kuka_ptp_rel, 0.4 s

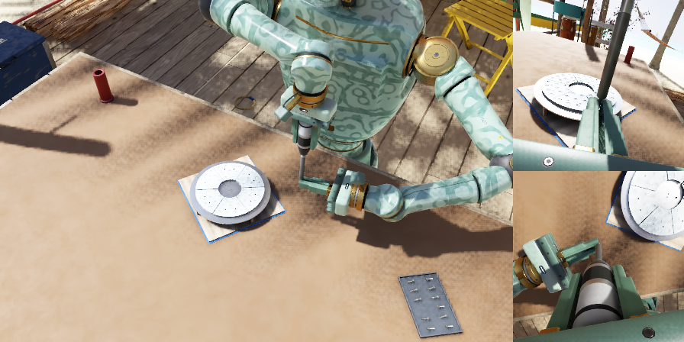R joints 136 0 -101 81 155 -103 108, 472 63 261, 0 1 -100, 1 -100 -1, 33. L joints 65 59 -77 114 -22 31 -115, 471 74 116, 15 -99 -8, -99 -15 0, 3. Torso joints 202. Base. Camera 1157 340 976, -57 -34 -75, -51 86 0

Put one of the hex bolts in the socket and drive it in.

R: GRIP(22.7)
L: PTP_REL {A1 -0.19, A2 -0.05, A3 0.16, A4 0.00, A5 0.10, A6 -0.02, A7 -0.18}
L: GRIP(0.0)
